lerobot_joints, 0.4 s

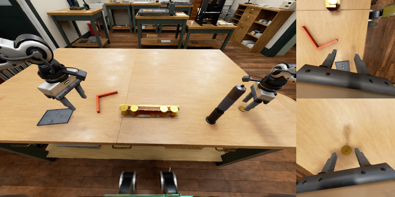R joints 96 64 -123 60 -73 68 -71, 457 -541 44, 0 0 -100, 89 -46 0, 57. L joints 116 66 -118 117 -83 82 -58, 385 292 155, 0 0 -100, -97 26 0, 56. Torso joints 357. Base. Head 0 48. Camera 119 0 469, 67 0 -74, 0 -100 0
{"right_j1.pos": 96.2, "right_j2.pos": 64.3, "right_j3.pos": -123.1, "right_j4.pos": 60.1, "right_j5.pos": -73.0, "right_j6.pos": 68.0, "right_j7.pos": -71.1, "right_grip.pos": 52, "left_j1.pos": 115.7, "left_j2.pos": 66.3, "left_j3.pos": -117.8, "left_j4.pos": 116.6, "left_j5.pos": -82.8, "left_j6.pos": 81.8, "left_j7.pos": -57.8, "left_grip.pos": 51, "t1.pos": 357.3, "forward.pos": 0.0, "left.pos": 0.0, "turn_left.pos": 0.0, "pan.pos": -0.1, "tilt.pos": 48.0}

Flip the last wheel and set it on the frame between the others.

{"right_j1.pos": 95.1, "right_j2.pos": 64.1, "right_j3.pos": -123.0, "right_j4.pos": 59.7, "right_j5.pos": -72.8, "right_j6.pos": 67.0, "right_j7.pos": -71.3, "right_grip.pos": 52, "left_j1.pos": 115.7, "left_j2.pos": 66.3, "left_j3.pos": -117.8, "left_j4.pos": 116.5, "left_j5.pos": -82.8, "left_j6.pos": 81.8, "left_j7.pos": -57.8, "left_grip.pos": 51, "t1.pos": 357.3, "forward.pos": 0.0, "left.pos": 0.0, "turn_left.pos": 0.0, "pan.pos": 0.0, "tilt.pos": 48.0}
